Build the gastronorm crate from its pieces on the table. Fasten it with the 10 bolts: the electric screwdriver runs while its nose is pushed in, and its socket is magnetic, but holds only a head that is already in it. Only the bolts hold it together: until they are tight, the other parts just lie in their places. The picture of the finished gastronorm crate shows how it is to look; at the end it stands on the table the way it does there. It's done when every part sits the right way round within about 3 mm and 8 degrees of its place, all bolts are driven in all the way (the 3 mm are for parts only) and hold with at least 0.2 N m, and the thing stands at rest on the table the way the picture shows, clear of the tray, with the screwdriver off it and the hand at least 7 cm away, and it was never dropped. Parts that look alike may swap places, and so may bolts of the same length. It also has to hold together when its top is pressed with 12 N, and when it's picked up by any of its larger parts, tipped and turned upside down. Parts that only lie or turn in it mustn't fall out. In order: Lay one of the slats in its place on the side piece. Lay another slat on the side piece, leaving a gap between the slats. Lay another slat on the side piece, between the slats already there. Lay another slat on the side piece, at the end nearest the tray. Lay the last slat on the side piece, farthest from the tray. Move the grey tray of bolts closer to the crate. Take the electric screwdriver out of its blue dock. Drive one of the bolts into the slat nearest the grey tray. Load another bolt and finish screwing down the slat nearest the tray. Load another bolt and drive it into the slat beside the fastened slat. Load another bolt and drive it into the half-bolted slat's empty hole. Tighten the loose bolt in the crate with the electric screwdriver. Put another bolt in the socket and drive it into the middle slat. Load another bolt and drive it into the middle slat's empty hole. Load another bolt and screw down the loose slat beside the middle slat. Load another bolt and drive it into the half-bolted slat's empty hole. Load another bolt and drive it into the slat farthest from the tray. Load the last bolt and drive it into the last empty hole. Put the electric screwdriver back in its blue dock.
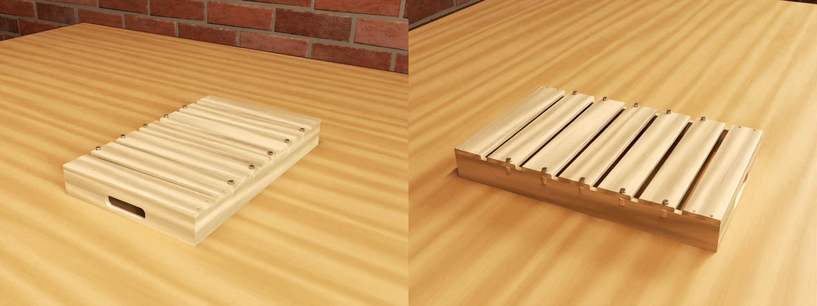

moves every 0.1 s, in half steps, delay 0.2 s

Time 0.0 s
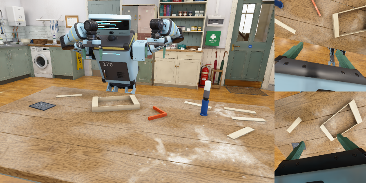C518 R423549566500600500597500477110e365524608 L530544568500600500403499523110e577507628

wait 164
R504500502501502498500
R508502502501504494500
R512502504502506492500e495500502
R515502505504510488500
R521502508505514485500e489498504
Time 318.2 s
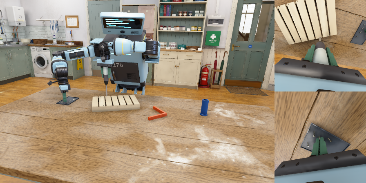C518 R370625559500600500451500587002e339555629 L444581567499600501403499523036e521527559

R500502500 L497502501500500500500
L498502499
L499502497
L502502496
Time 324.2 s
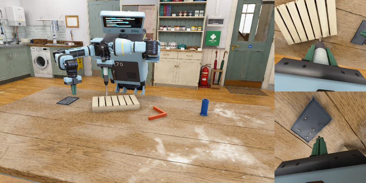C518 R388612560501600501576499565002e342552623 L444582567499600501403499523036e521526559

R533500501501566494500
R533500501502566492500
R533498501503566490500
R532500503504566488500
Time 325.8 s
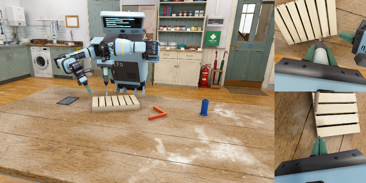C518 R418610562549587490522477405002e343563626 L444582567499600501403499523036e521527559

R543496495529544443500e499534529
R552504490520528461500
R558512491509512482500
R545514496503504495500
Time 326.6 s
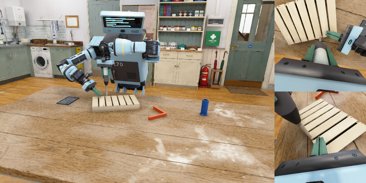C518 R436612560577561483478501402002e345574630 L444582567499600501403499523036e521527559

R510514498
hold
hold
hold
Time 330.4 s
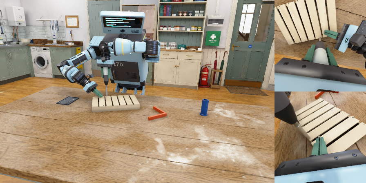C518 R438614559577561482478500403002e347576629 L444581567499600501403499523036e521526559

L500482500
L498484499
L498484499
R499500502 L500486500
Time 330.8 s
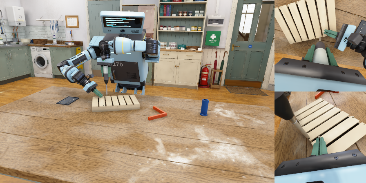C518 R438614559577561482478500403002e347576629 L445578567499600501403499523036e521525559

R496484503
R481472502
R452476502 L500498500
R424490504 L498494499
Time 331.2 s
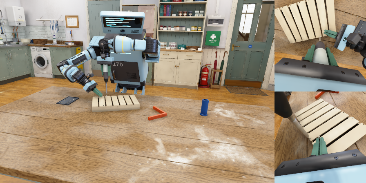C518 R437612560577561483478500402002e346575629 L444576567499600501403499523036e521524559

R408504505 L493482496501500503500
R406510504 L485476490503500513500
R417510505e478486534 L471484478506500528500
R433508504 L458496468509500540500
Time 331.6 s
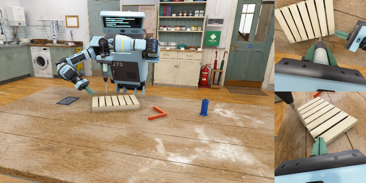C518 R420611560577561483478500402002e341572636 L443574567497600502403497523036e521524560

R450506502 L446500461511500548500
R469504500 L446500461511500548500e529552492
R487502500 L454502468510500543500
L462508478506500532500
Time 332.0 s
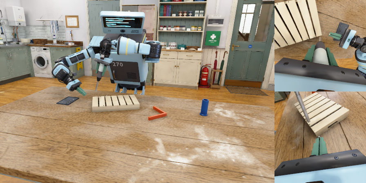C518 R407612561577561483478500402002e337570642 L433573559467594509408466522036e527531558

L473516491503500515500
L483514498502500505500
L492508503
L500502500
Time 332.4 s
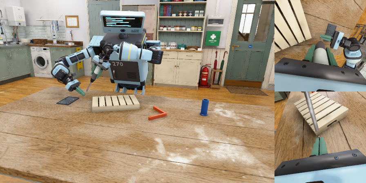C518 R406612561577561483478500402002e337570643 L426576556451586513416449520036e529540557

hold
hold
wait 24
L497504501
L496512500
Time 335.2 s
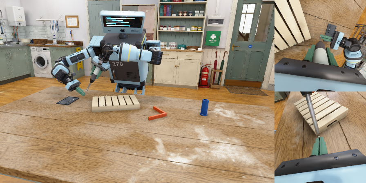C518 R406612561577561483478500402002e337570643 L426577555450586513416449520036e529541557

L494512499
L496508500
R499498502 L496506503
L496504503
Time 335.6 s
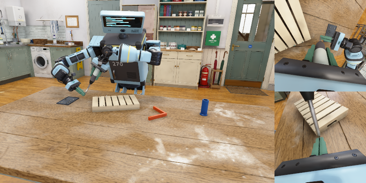C518 R406612561577561483478500402002e337570643 L425579555450586513416449520036e528542557

L496502503
L496504503
L498504504
L498506504
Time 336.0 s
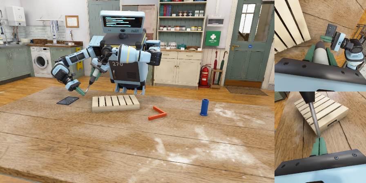C518 R406613561577562483478501402002e337569643 L424580556450586513416449519036e527542557

L496506504
L494508504
L494508504
R504494497 L496510503
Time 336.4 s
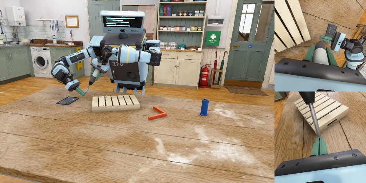C518 R405613561577562483478501402002e337569643 L424580556450586512416449519036e527543557

L496510503e496500498
L496510503
hold
hold
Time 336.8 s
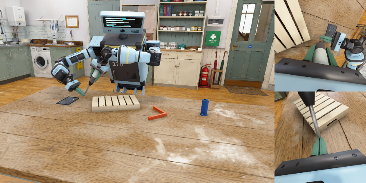C518 R405613561577562483478501402001e337570643 L423582556450586513417448519036e527543557

L499504502
L500502500
L500498500
L502498501
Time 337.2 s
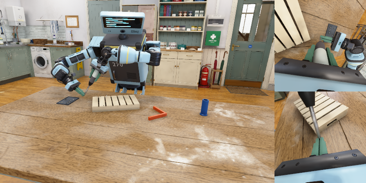C518 R405613561577562483478500402002e337570643 L423581556450586513417448519036e527543557

L503496499
L503496499
L503496499
hold
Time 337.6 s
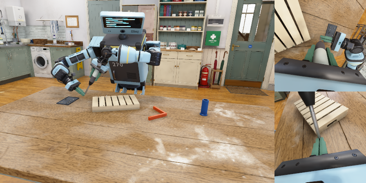C518 R406612561577561483478500402002e337570643 L424581556450586513417448519036e527543557

L500498500
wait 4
L503496499
hold
L503494499
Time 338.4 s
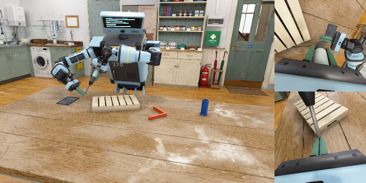C518 R406612561577561483478500402002e337570643 L424580556450586513417448519036e527542557

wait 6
L500498500
R499504502502500501523
hold
R500500500500500500500
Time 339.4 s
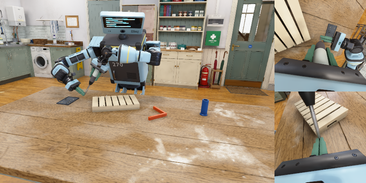C518 R406612561577561483478500402002e337570643 L424580556450586513417449519036e527542557

hold
hold
hold
hold
hold
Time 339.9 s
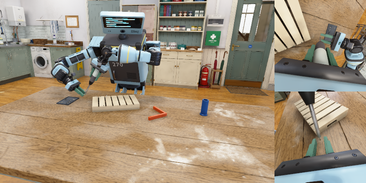C518 R406612561577561483478501402025e337570643 L424580556450586513416449520036e527542557

hold
hold
hold
hold
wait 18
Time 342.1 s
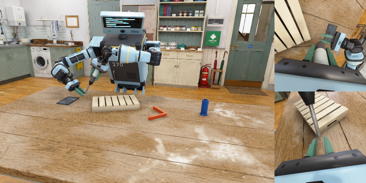C518 R406612561577561483478501402025e337570643 L424580556450586513416449520036e527542557

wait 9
R493494501 L508488497
R478482504500500500485 L517474493
R463482506501494525500 L534468477497500492500
R453494505502486562500 L551474456497500480500
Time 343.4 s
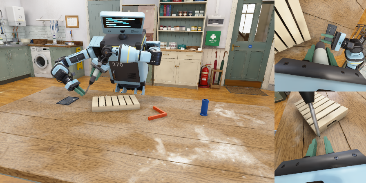C518 R405611561577561483478501402025e337570643 L425579555450586513416449520036e528542557

R447506502502478584500 L565480439494500472500e504456502
R442512500504472589500 L572484429492500467500
R441514497503468578500 L572482424490500466500
R446514495505466561500 L573484427491500464500
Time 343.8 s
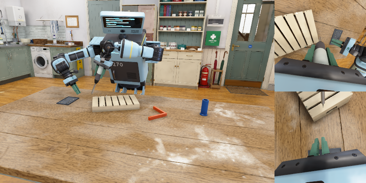C518 R394611562544590491491495401010e336562638 L437574545465593509409463521036e530536557

R451512495503466542500e515480467 L568484432492500467500
R455510495502464528500 L560486439492500471500
R460510495503466517500 L547488452494500477500
R468510497503470508500 L532492467495500484500
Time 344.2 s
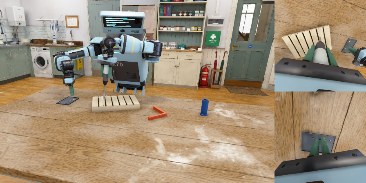C518 R382614561506600499518498402010e340557628 L452571529489599504403488523036e528528558

R474506498501476503500 L519494480497500492500
R483504498500484500500
R492502498500492500500 L503498499
L500498500
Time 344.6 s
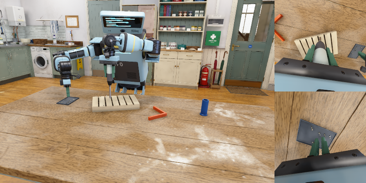C518 R375615560500600501538501408010e340556628 L458569523499600501403499523036e526525559

hold
hold
hold
hold
hold
